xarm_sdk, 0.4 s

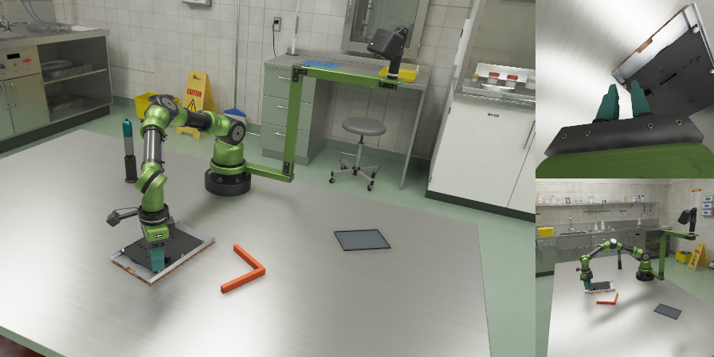R 539 81 55, 0 0 -100, -68 -74 0, 24. Camera 1200 601 703, -84 -31 -44, -38 92 7
arm.set_servo_cartesian([538.9, 81.1, 55.5, 179.9, 0.1, -42.5])
arm.set_gripper_position(217)

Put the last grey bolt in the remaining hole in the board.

arm.set_servo_cartesian([538.2, 81.5, 56.9, 179.9, 0.2, -42.7])
